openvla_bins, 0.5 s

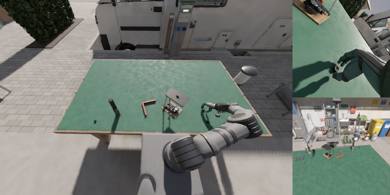R 517 106 860, 0 57 82, -48 -72 50, 30, tips 12 18 105, 20 60 105, 5 61 105. Base. Head 1 55. Camera 785, 0 -58 -82

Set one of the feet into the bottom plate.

128 130 130 128 128 128 88 128 130 128 128 128 128 128 128 128 128 128 128 128 128
